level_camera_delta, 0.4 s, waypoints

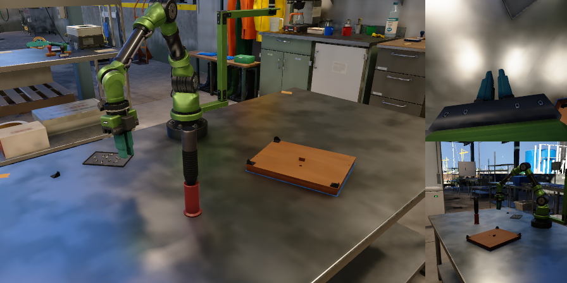R -262 429 898, 7 100 -5, 56 0 83, 14. Camera 534, -1 40 91, 100 2 0

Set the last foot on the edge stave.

R359503526503501504500
